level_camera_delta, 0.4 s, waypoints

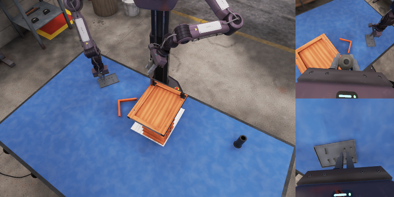R -376 1149 963, 0 100 0, -95 0 -32, 9. L -25 846 779, -56 81 -16, -28 0 96, 29. Base. Camera 1186, -3 83 56, 100 4 0

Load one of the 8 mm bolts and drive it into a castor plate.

R500500500500500500501 L501500502500500500471 B500500500
